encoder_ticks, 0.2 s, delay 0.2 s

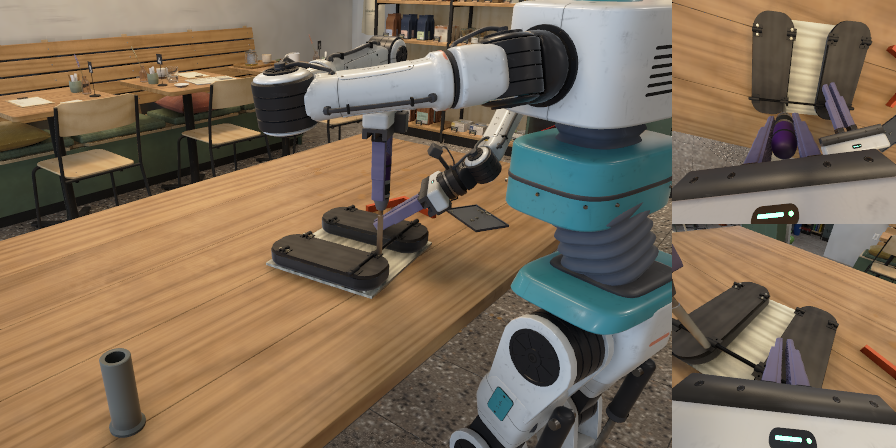R joints 79 1 -127 103 1 -54 -73, 424 155 60, 57 57 -59, 71 -70 0, 7. L joints 73 63 -73 134 86 -97 -72, 324 238 187, 0 0 -100, 62 -78 0, 32. Torso joints 387. Base. Camera -483 880 565, 76 -51 -40, -55 -83 0
2946,2061,602,3216,2062,1432,1217,7,2882,2769,1218,3572,3029,947,1225,32,387,0,0,2048

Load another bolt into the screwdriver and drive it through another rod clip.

2945,2058,601,3211,2073,1435,1215,9,2883,2767,1218,3576,3026,945,1231,0,387,0,0,2048
